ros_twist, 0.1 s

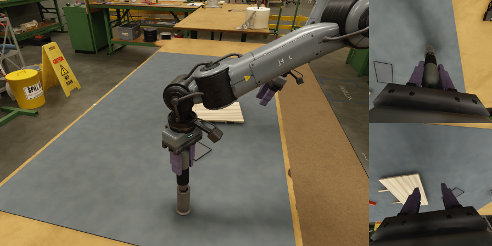R 241 -91 163, 36 9 -93, -23 97 0, 52. L 458 401 184, 0 1 -100, 50 87 0, 34. Base. Camera 341 870 626, 20 -82 -54, -97 -24 1

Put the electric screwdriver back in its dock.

right_twist: {linear: {x: 0.000, y: 0.000, z: 0.000}, angular: {x: 0.00, y: 0.00, z: 0.00}}
right_gripper: {position: 0.052}
left_twist: {linear: {x: -0.003, y: -0.002, z: -0.011}, angular: {x: 0.00, y: 0.00, z: 0.00}}
left_gripper: {position: 0.024}
cmd_vel: {linear: {x: 0.000, y: 0.000}, angular: {z: 0.00}}
